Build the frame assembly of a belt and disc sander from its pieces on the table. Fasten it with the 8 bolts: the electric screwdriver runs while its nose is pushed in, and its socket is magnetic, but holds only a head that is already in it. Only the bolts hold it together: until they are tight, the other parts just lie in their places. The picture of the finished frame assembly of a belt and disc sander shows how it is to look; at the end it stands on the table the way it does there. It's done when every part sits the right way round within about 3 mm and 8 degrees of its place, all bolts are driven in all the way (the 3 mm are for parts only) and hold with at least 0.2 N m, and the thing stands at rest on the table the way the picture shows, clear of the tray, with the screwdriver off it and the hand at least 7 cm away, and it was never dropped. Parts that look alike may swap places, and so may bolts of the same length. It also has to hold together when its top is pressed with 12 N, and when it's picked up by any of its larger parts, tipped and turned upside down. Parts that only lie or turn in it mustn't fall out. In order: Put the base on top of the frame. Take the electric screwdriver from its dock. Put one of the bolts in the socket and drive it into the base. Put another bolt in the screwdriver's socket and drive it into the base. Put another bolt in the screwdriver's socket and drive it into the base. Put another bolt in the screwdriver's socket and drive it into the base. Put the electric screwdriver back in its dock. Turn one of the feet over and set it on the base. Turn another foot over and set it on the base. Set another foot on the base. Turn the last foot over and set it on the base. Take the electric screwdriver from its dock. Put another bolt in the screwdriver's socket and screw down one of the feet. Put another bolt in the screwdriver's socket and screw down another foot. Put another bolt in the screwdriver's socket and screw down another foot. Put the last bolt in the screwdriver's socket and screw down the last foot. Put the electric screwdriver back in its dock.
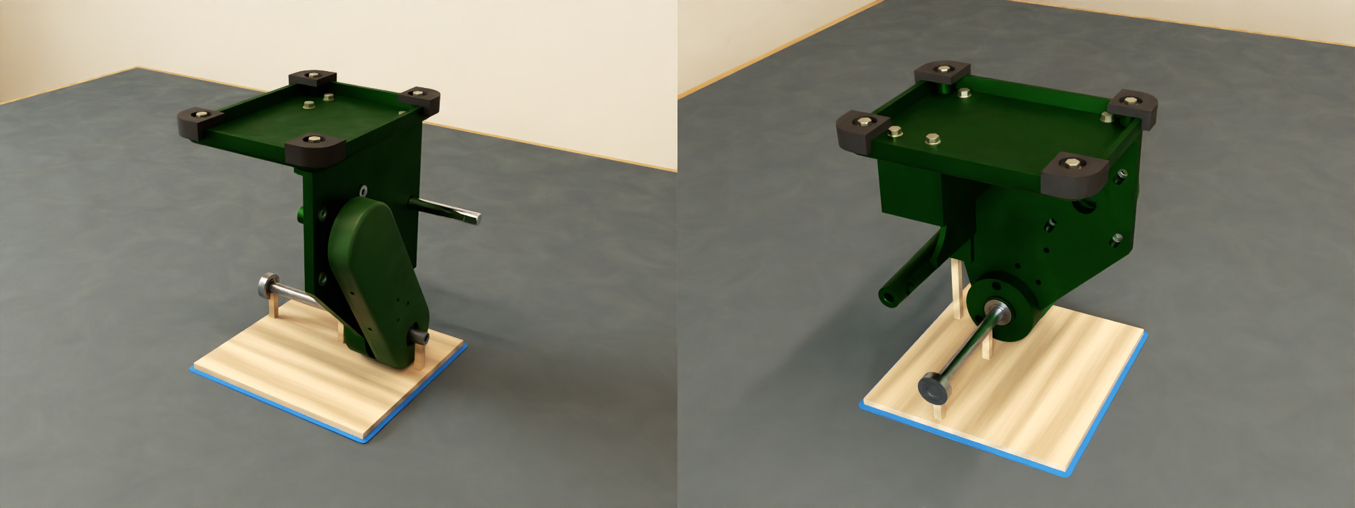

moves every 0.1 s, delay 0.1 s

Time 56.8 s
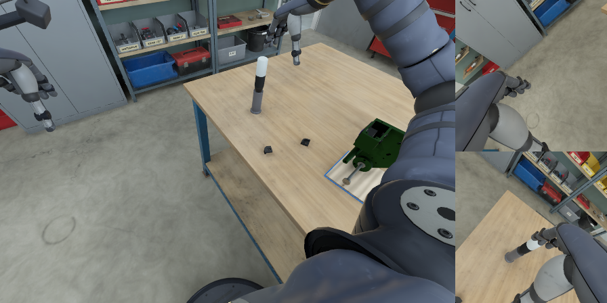C550 R536558387501600500451500587096t515488623i521606624m504606625r487607622l472604602e600554327 L412560331500600500549500413096t515512623i521394624m504394625r487393622l472396602e386564260 E470550

R520500496500503501500 L514499509500503500500 B500500468
R518500496500503500500 L513500509500503500500 B500500461
R516500496500503500500 L511500509501503500500 B500500454
R517500495500503500500 L512500509501503500500 B500500448
R517499495500503500500 L512499508500503500500 B500500443
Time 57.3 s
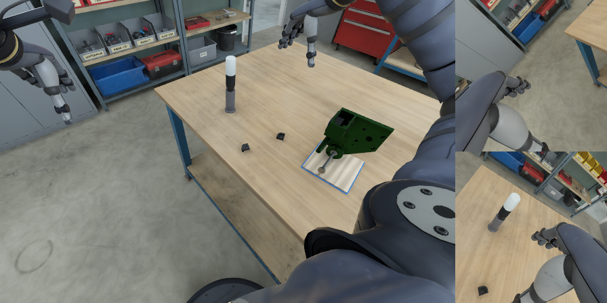C550 R545558385500600500456500590096t515488623i521606624m504606625r487607622l472604602e605552321 L419560336500600501544500410096t515512623i521394624m504394625r487393622l472396602e389563263 E470550

R515499496500503500500 L512499507500503501500 B500500438
R513500496500502500500 L510500507 B500500433
R513500496500502500500 L508500506500502500500 B500500429
R512499496500502500500 L509499505 B500500426
R510499497500502500500 L508499504500502500500 B500500423
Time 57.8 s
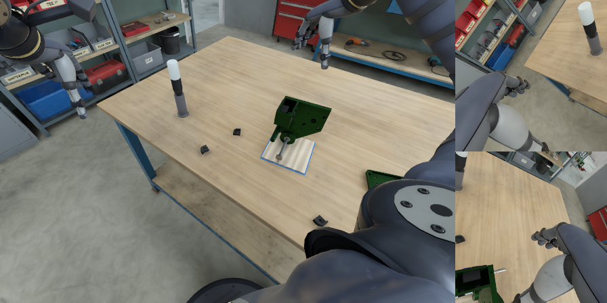C550 R553558383500600500461500592096t515488623i521606624m504606625r487607622l472604602e613549312 L425560341500600500540500408096t515512623i521394624m504394625r487393622l472396602e394562270 E470550

R509500497 L506500503 B500500420
R507500497500501500500 L505500503500501500500 B500500419
R505500498 L504500502501501500500 B500500418
R503500498500501500500 L503500501 B500500418
B500500418
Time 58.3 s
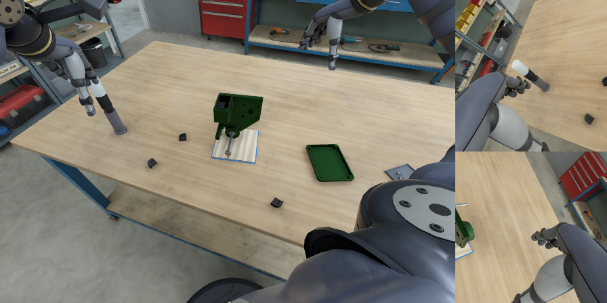C550 R557558382500600500463500593096t515488623i521606624m504606625r487607622l472604602e612548312 L427560342500600500538501407096t515512623i521394624m504394625r487393622l472396602e394562267 E470550

B500500419
R499499500 L499500499 B500500421
R497499501500499500500 L497499498 B500500423
R495499501 L495499497 B500500426
R493500501500499500500 L494500496500499500500 B500500430
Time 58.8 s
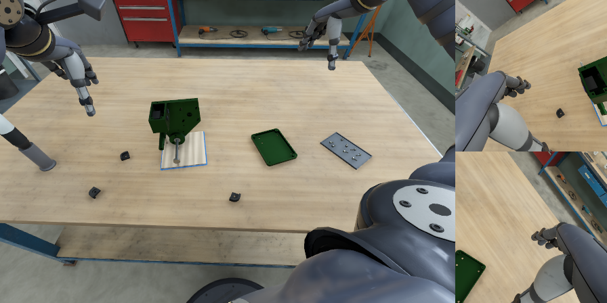C550 R556558382500600500462500593096t515488623i521606624m504606625r487607622l472604602e612548312 L427560342499600501538501407096t515512623i521394624m504394625r487393622l472396602e394562268 E470550

R491500502500499500500 L494500495500498500500 B500500435
R489499503500498500500 L492500494500498500500 B500500440
R488499503500498500500 L491500494500498500500 B500500445
R487500503500498499500 L490500494500498500500 B500500451
R486500503500497499500 L490500493500497500500 B500500457
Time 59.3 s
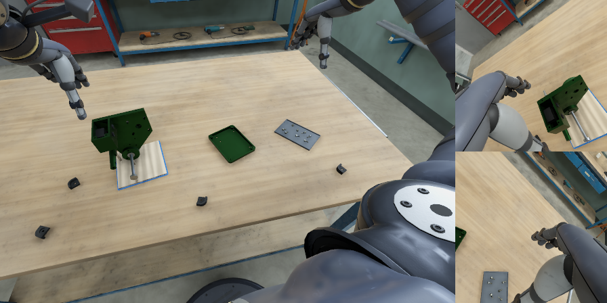C550 R550558383500600500459500591096t515488623i521606624m504606625r487607622l472604602e610551315 L422560339499600501541501409096t515512623i521394624m504394625r487393622l472396602e393563268 E470550

R484499504500497500500 L489500492500497500500 B500500463
R483499504500497500500 L488500491500497500500 B500500470
R483500504500497500500e490502511 L487500490500497499500 B500500477
R482500503500497500500 L487500490500497499500 B500500485
R481500503500497500500 L487500490500497500500 B500500492
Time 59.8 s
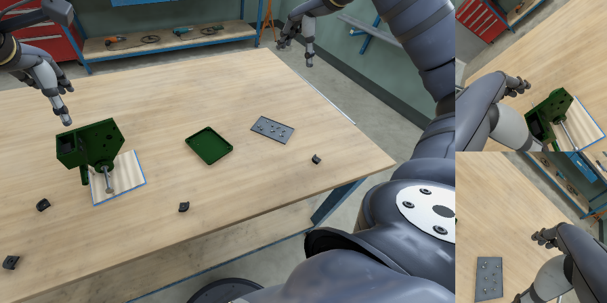C550 R542558386500600500454500589096t515488623i521606624m504606625r487607622l472604602e605553321 L416561335500600501546501411096t515512623i521394624m504394625r487393622l472396602e389564264 E470550

R481500504500497500500 L487500490500497500500
R483500503501497500500 L488500491500497500500
R488500501 L492500493
R494500500500499500500 L496500496
hold
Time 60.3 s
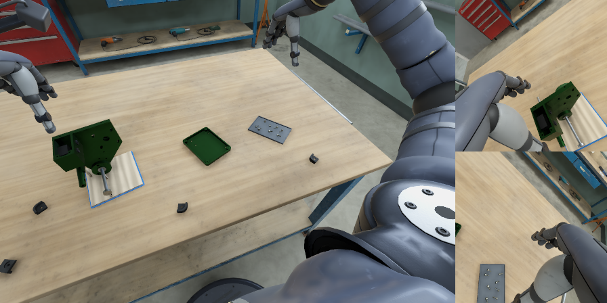C550 R534558387500600500450500587096t515488623i521606624m504606625r487607622l472604602e599555327 L411561330500600501550501413096t515512623i521394624m504394625r487393622l472396602e386566260 E470550

hold
hold
hold
R500499500
hold
R500500500
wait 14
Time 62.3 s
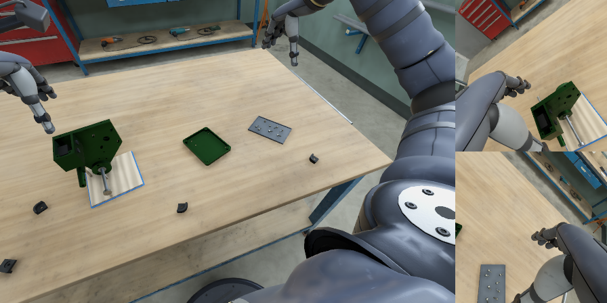C550 R534559387500600500450500587096t515488623i521606624m504606625r487607622l472604602e599555327 L411561330500600501550501413096t515512623i521394624m504394625r487393622l472396602e386566260 E470550

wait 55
Li499500500m500505500r500501500
Li497500500m500529496r500518501l500505503
Li495500500m501554477r501547490l503533506
Li495500500m502554460r502563461l507560489
Lm502533455r502546449l507559460
Lm501511470r501520456l502532454
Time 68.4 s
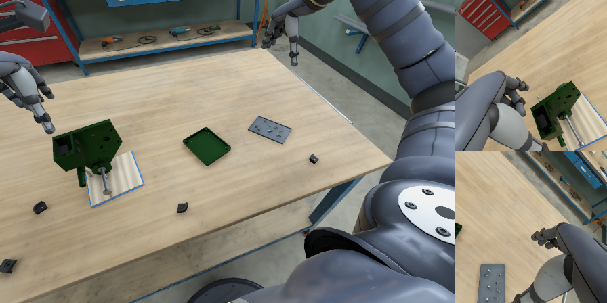C550 R534559387500600500450500587096t515488623i521606624m504606625r487607622l472604602e599555327 L411561330500600501550501413072t515512623i516395624m506454588r489457588l478455593e386566260 E470550

Ll501506468
Lr501500493l500499489
Ll501500498
Lm500500499r500500499l501500498
Lr500500499
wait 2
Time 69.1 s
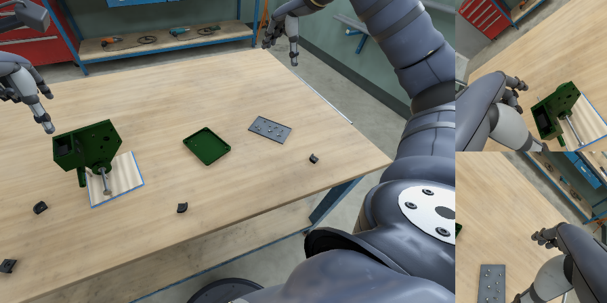C550 R534559387500600500450500587096t515488623i521606624m504606625r487607622l472604602e599555327 L411561330500600501550501413072t515512623i515395624m506456574r490460566l479461560e386566260 E470550

Rm500498500
Ri498500500m500481499r500489501l500498501
Ri496500500m500456485r500458494l502476507
Ri495500500m502444462r502436467l506446496
Rm502457456r503447447l507438468
Ri498500500m502481467r502475453l504461454
Rr501496475l501488464
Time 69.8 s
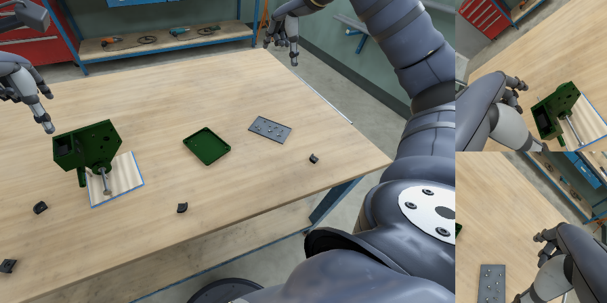C550 R534559387500600500450500587073t515488623i516605624m505548592r489543592l477552599e599555327 L411561330500600501550501413072t515512623i515395624m506456574r490460566l479461560e386566260 E470550

Rm500499494l501500483
Rm500500496r500501497l501500495
Rl501500496
Rl500500498
hold
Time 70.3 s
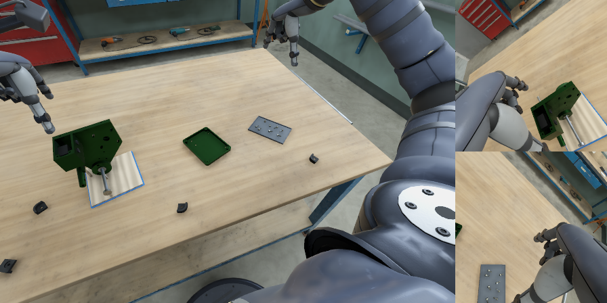C550 R534559387500600500450500587072t515488623i516605624m506544575r490540566l479539560e599555327 L411561330500600501550501413072t515512623i515395624m506456574r490460566l479461560e386566260 E470550

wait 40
R499502499500501500500t500506502i499494502 L501502501500501500500t500494502i500512502
R497505498500503501500t500512501i499489501 L505506504500504500500t500488501i500517498e497498497
R494511498500506502500i500488501 L511512509501508500500i500516497e494495494
R489519497501511504500t500511499i500489497 L518519514501512500500t500489499i500512488e495497495
R486525496501515505500t500509495i500489489 L523525518501516499500t500491495i501512484
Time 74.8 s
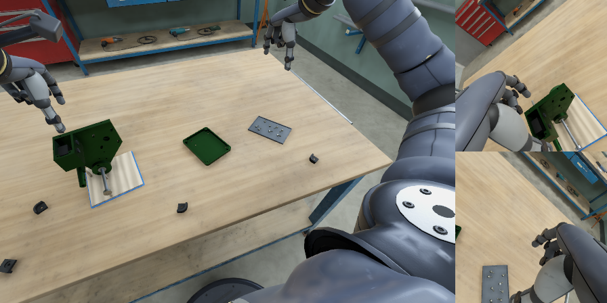C550 R531564386497600501459498591052t515500624i515592625m506544575r490541566l478539560e600556326 L416566334500600501539501408050t515500624i515414620m506456574r490460566l479461560e384564259 E470550

R485528495501516505500t500511489i501486482 L525528520502518499500t500489489i501511487
R484529495501516506500t500512484i501489486 L526529521502518499500t500488484i501510494
R483530494500516506500t501510486i502490492 L525530520502518500500t501489486i501510499
R483529494500516506500t501512492i501490499 L525530520502518500500t501489492i502512500
R483529494501517505500t501510497i501488500 L524530520502518499500t501490497i501505500
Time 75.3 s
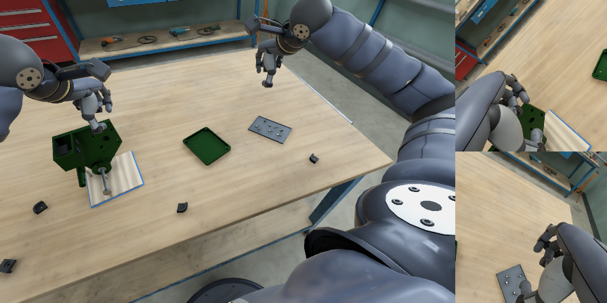C550 R521579383487599504489494599026t516518607i517573608m506544575r490541566l478539560e600561325 L430582346501600503506503400023t516482607i517432608m506456574r490460566l479461560e390573262 E470550

R483529494501517505500t501512499i501492500 L524530520502519499500t501489499i501505500e510513505
R483529494500517506500i501494500 L524531520502519500500t501491500
R484528494500517506500 L524531520502518500500i500503500
R484529494501516505500i500499499 L525532519502518499500t500502499i500504498
R484529494501516505500t500498499i501495498m500500499r500500499e482518507 L524532519502518499500t500495497i501510495m500500497r500500497l500500498
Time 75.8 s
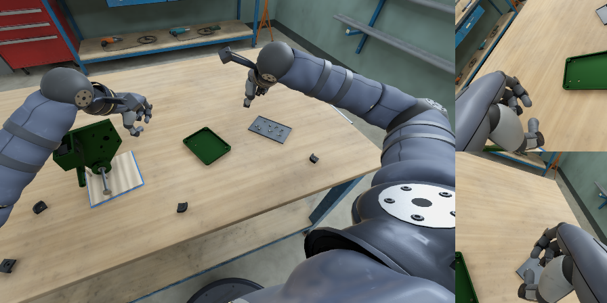C550 R513594381479597510519494598009t517530606i518564608m506544575r490541566l478539560e595568328 L442597356502600505474505404009t518470607i518437608m506456574r490460566l479461560e395579265 E470550

R484530494501517505500t501505497i502489495m500500497r500500497l501500497 L523532518502518499500t501488494i503515492l501500497
R484530494501517505500t501511495i503485493 L523532518502518499500t501488495i502512494m500500497r500500497
R485531495500517506500t501510496i501491495m500500497r500500497 L523533519502518500500t500504502i498492504m500500503r500500502l500500501
R486531495500517506500t499498502i498509504m500500502r500500502l500500502 L522533519503518500500t499507504m500500502r500500502
R487531495501516505500r500500502l500500502 L521534517502518499500i498489505m500500502
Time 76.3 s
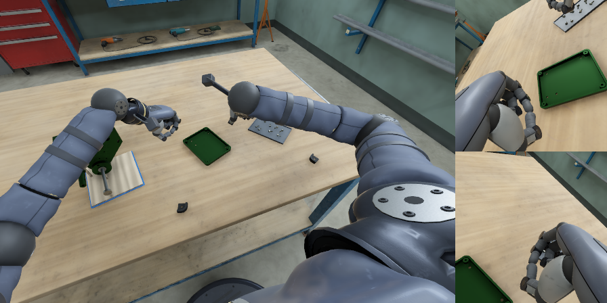C550 R504611378474595519550496587000t518538602i520551602m506544571r490540563l479539557e583580331 L455616366505600506442508419000t518465604i519445605m506456572r490460564l479461558e407584271 E470550

R487531495501516505500i498510505e478521500 L518533514502516500500m500500501r500500501l500500501e527497515
R487531496501516505500t500497502r500500501l500500501 L513530510502511500500e518493512
R489530496501514504500 L507525506501506500500e511494508
R493527496500510503500 L502517503
R496522498500505502500 L500509501
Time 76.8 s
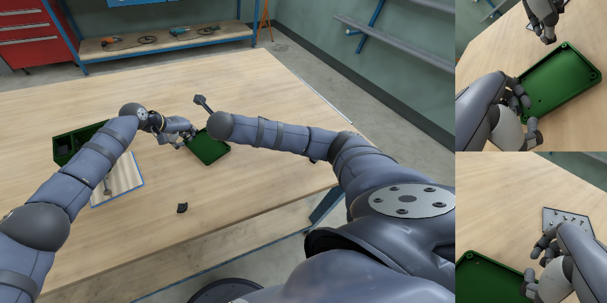C550 R497628376472592528572501569007t517531606i518562608m506544574r490540566l479539559e571592330 L463632372507600506426509433007t517469606i518437608m506456574r490460566l479461560e420583278 E470550

R498516499 L500504499
R499510499
L500500500
hold
hold
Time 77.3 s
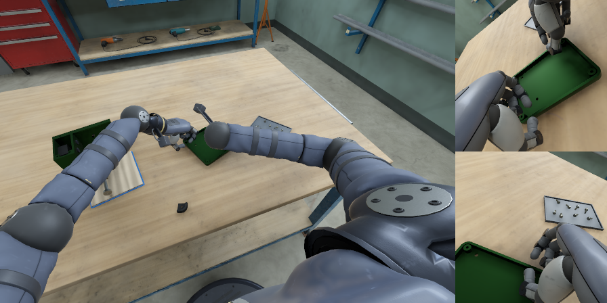C550 R497634376472591529574501567007t517531607i518562608m506544574r490540566l479539559e569596329 L462634372507600507426510433007t517469606i518437608m506456574r490460566l479461560e421584279 E470550

hold
hold
hold
hold
hold
R500500500
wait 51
R500500500 Le498497500
R501503500 L500503500
R501506500 L500506500501500499500e499499500
R501507500 L501507500
